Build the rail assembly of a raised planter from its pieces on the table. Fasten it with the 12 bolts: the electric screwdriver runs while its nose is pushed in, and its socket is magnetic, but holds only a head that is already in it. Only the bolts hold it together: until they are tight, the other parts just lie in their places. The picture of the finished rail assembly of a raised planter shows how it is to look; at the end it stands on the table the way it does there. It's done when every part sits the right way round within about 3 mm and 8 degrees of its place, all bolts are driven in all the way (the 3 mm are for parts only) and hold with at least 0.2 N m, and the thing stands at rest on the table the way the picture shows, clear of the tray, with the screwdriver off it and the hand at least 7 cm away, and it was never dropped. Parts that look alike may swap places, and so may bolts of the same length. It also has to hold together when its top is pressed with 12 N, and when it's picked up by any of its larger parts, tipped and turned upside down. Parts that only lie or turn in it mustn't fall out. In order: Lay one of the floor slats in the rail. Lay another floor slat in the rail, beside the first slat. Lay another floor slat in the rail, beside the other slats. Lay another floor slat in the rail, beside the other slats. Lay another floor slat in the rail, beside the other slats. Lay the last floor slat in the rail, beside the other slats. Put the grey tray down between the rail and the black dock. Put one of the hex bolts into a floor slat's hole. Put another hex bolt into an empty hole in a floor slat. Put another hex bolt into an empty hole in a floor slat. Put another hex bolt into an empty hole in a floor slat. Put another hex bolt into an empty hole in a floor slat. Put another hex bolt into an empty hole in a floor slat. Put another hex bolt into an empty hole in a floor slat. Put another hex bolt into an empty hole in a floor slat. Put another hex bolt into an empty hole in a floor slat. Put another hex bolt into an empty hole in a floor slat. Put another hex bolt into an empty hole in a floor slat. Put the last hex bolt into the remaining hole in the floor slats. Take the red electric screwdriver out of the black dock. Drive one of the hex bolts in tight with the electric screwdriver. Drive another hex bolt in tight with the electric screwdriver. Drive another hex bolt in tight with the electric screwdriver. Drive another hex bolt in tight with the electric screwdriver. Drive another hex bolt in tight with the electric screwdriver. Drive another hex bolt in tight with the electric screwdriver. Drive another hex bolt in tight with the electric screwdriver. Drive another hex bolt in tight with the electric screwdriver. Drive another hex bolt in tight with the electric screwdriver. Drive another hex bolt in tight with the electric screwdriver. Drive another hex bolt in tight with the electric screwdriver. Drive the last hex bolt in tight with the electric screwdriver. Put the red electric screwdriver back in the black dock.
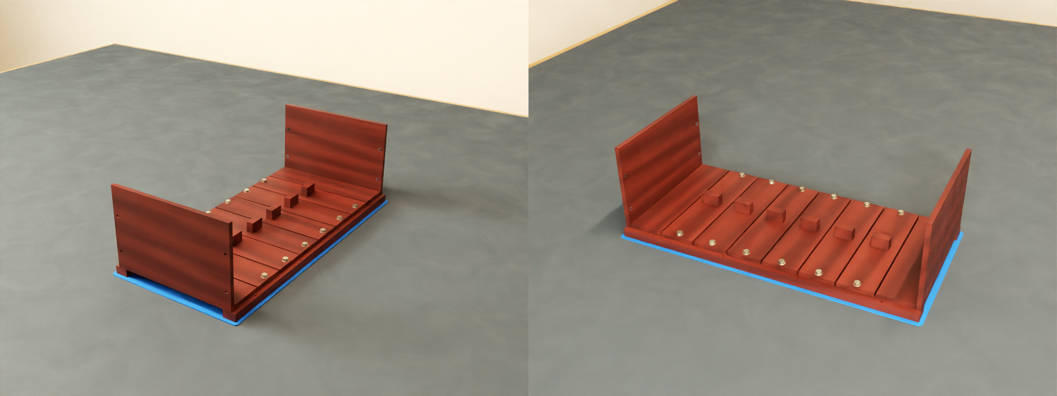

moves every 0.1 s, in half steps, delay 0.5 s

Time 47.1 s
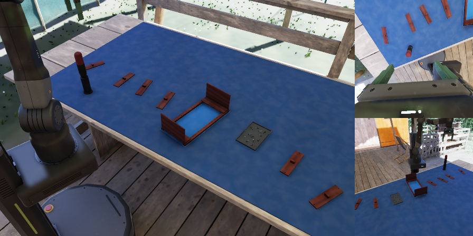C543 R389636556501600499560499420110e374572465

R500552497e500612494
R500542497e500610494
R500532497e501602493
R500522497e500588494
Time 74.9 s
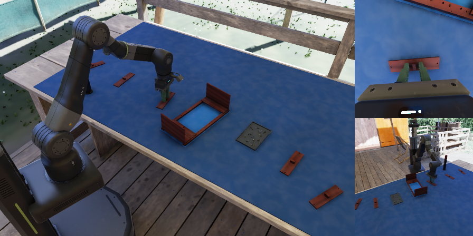C543 R481738538501600499455500411026e420624495

hold
hold
hold
hold
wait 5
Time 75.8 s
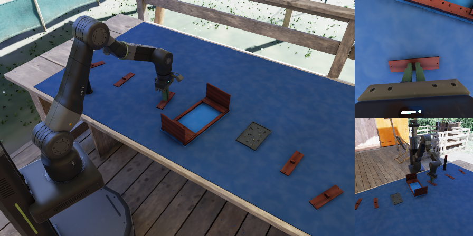C543 R481738538501600499455500411007e419624495

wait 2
R501494496500498500500
R504478490500494500500
R509464479500486500500
R519464463501472501500
R527472448501462501500
R531480438500456500500
R532488434500454500500
R534490436500452500500
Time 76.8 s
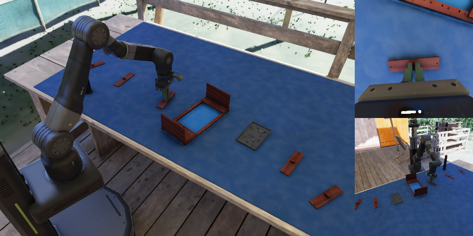C543 R482736537501600499457500410007e419623494

R534488436500452500500
R532488437500454500500
R532490437500454500500
R534490438499452499500
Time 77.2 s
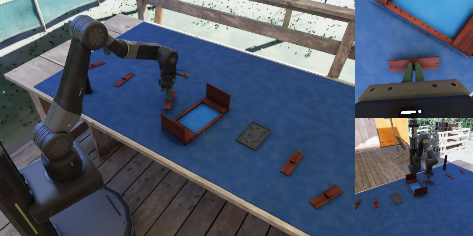C543 R487730527501600500482500402007e420620487

R534492438499452499500
R531492438500454500500
R530498440500458500500
R528510447500462500500
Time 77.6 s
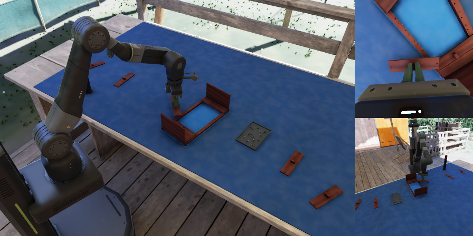C543 R495728511500600500522500402007e424619479

R523522458500468500500
R514528474500480500500
R504526487499492499500
R500516497
